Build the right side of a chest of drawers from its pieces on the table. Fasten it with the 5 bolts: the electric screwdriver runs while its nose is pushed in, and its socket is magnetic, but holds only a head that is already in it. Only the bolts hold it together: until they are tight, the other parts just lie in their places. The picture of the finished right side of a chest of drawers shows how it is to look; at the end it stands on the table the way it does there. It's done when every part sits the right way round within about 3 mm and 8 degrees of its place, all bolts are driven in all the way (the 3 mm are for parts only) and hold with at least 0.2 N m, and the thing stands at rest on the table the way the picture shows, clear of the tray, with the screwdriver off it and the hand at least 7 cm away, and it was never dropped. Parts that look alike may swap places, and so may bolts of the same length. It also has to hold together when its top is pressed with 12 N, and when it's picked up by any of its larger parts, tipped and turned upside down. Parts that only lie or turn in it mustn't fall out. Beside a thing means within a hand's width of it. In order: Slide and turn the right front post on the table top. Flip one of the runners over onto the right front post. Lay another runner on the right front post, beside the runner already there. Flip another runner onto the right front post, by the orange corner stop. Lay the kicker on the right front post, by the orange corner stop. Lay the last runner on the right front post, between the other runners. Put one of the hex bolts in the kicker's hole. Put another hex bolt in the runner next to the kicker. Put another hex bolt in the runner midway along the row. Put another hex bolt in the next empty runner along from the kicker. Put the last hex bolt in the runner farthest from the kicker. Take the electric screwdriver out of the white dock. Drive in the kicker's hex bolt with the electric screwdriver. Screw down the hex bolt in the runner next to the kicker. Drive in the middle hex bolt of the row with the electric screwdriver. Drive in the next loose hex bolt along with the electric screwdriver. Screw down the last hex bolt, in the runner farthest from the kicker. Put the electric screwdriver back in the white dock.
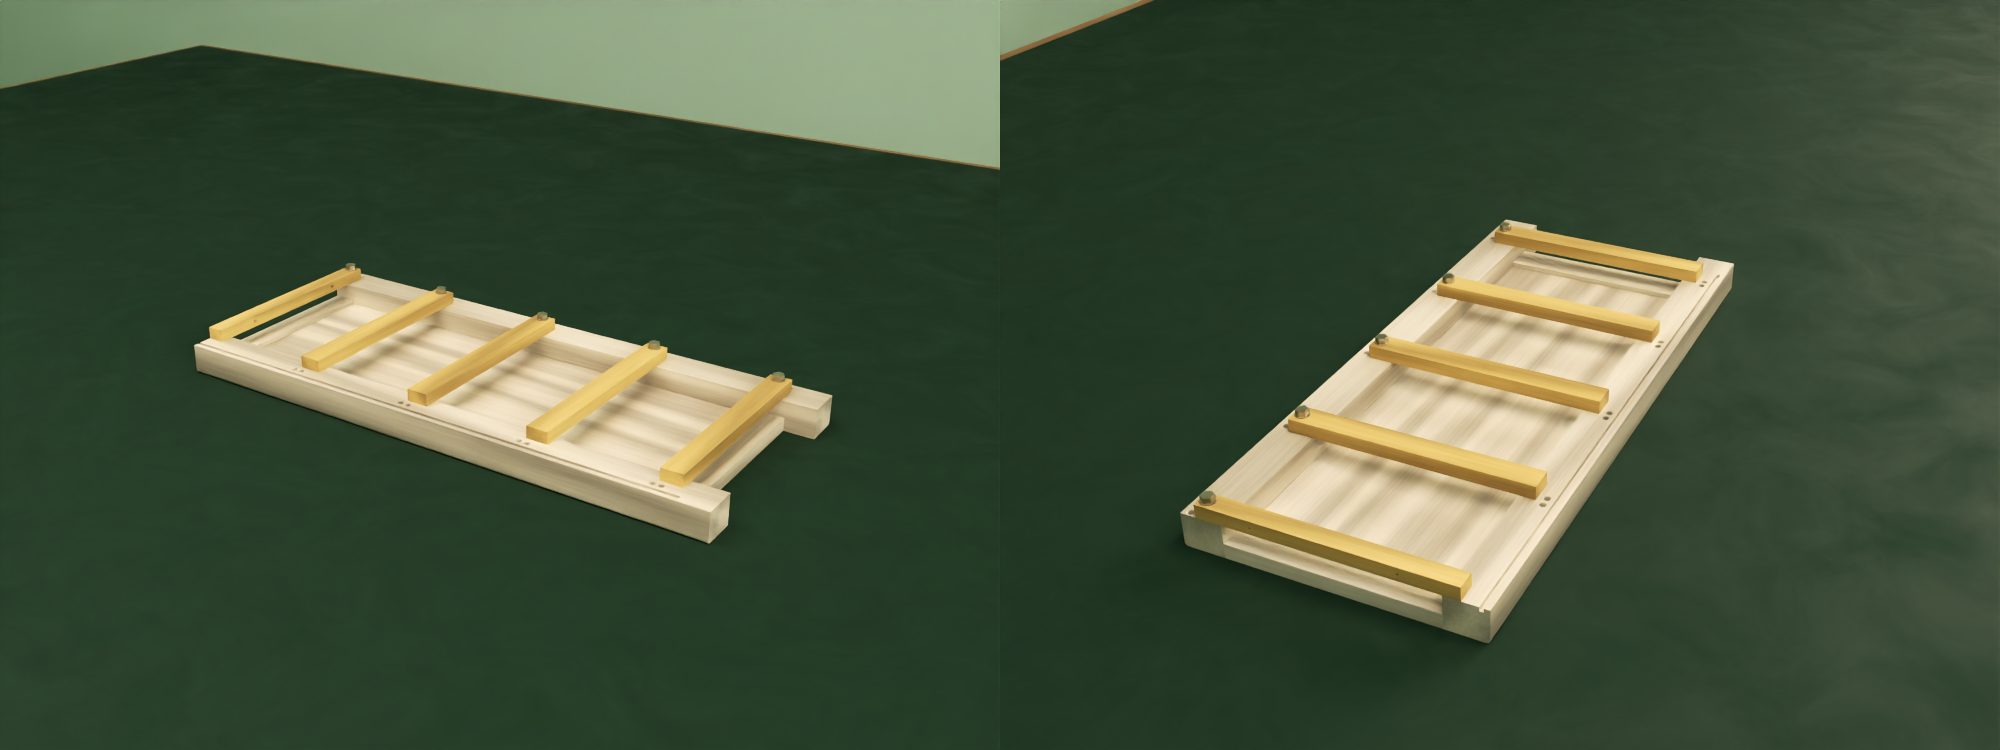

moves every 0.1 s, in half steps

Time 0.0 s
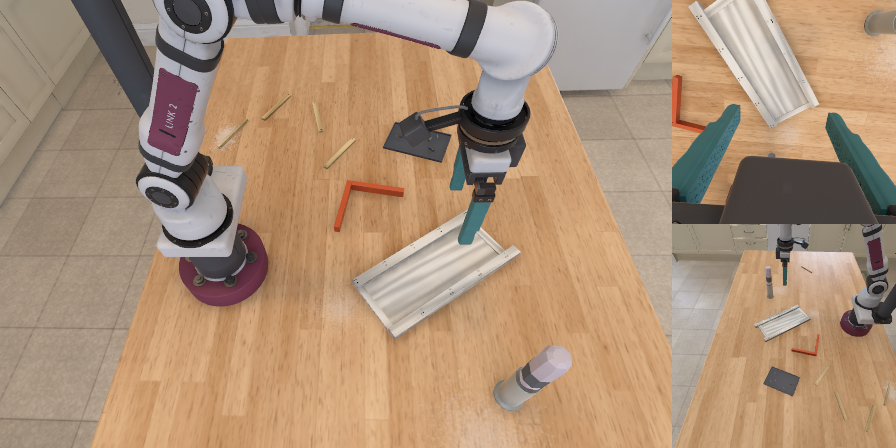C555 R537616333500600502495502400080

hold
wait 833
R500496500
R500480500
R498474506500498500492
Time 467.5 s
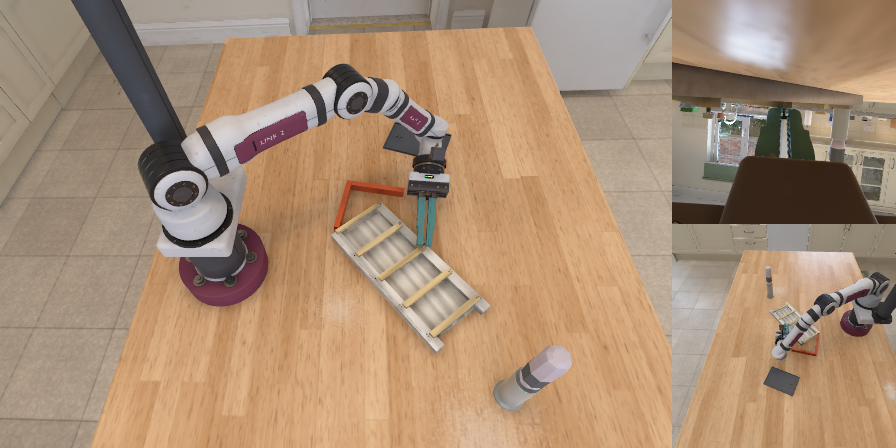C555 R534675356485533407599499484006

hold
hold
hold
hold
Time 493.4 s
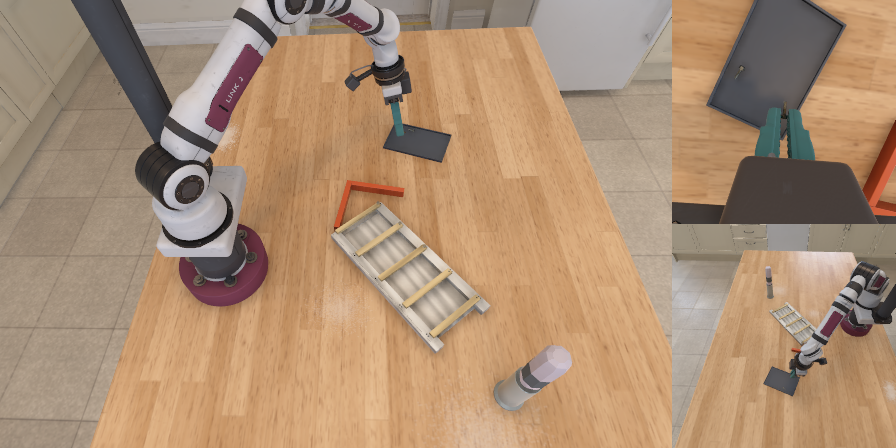C555 R529670432521597490503489401006

R514476422462456502500
R514478420460456502500
R515482418460458504500
R515484416460462506500
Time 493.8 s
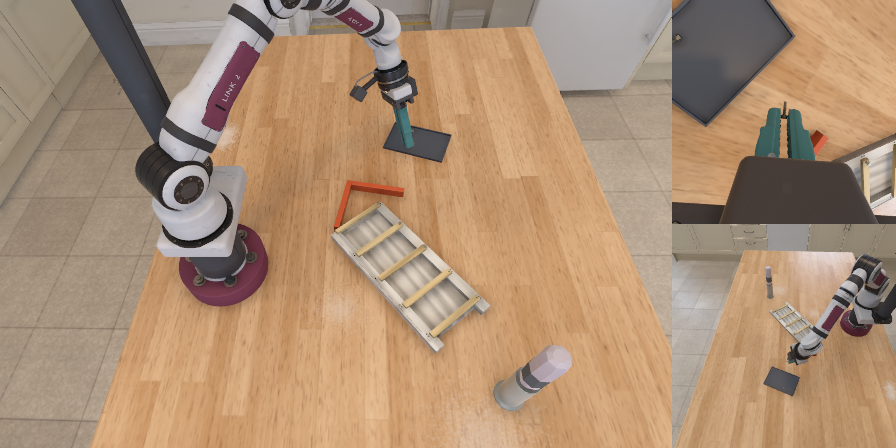C555 R532666418525594475530468410006

R515488414460464510500
R515490414458466510500
R513492414458468512500
R513492414458468514500
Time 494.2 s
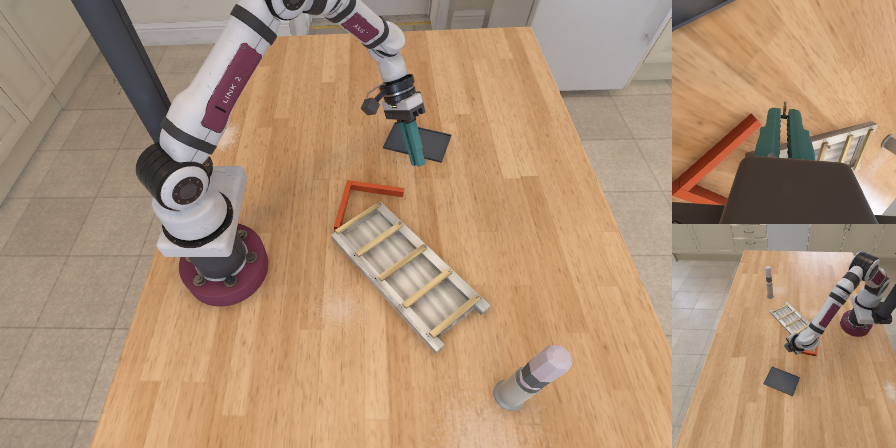C555 R535664398528585455556448436006

R513492414458470516500
R513494412458472518500
R511494416458472520500
R509494416458472522500
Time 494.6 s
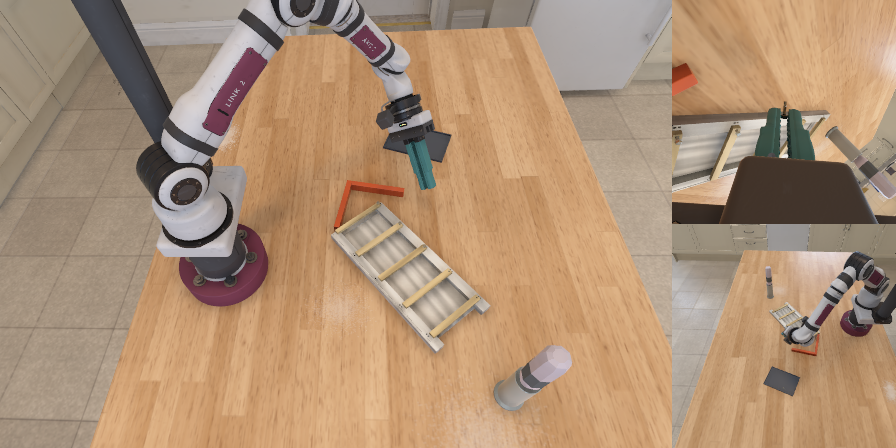C555 R538662380528573438574442465006

R512496420458472524500
R512500420458474528500
R510502424458476530500
R510504424458476530500
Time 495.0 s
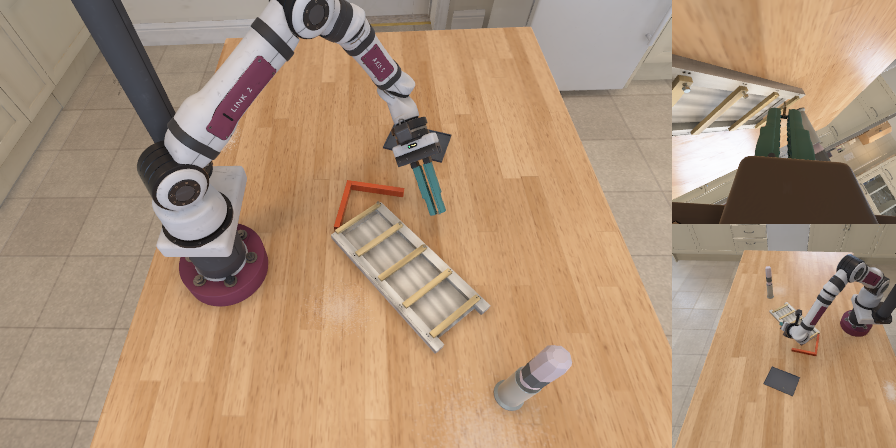C555 R541662364528559425588453496006

R510508428458474532500
R512512432456474534500
R512516436458476536500
R510522444462478536500
